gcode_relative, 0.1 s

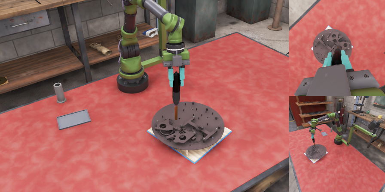R 452 -30 273, 21 -11 -97, -45 -89 0, 28. Camera 1238 -579 917, -72 37 -59, 50 87 -6

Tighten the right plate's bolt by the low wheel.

G91 G1 X-13.0 Y-13.7 Z2.3 A0.0 B0.0 C0.0 S0.0
